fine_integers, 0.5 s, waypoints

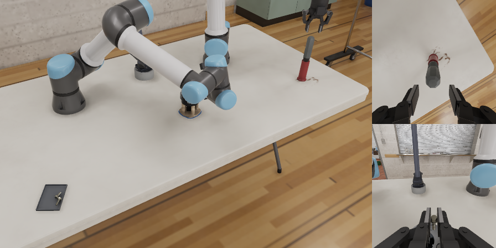R 408 43 179, -96 16 -21, 16 99 1, 10. L 454 685 282, 1 0 -100, 61 80 1, 50. Camera 1531 -727 985, -66 43 -61, 54 84 1
40817,4283,17932,-1325,-17789,-1259,1014,45385,68545,28166,10029,29708,53,5037

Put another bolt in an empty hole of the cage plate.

40576,5653,16437,-1768,-17464,-1402,6,45367,68562,28164,10026,29693,48,5036
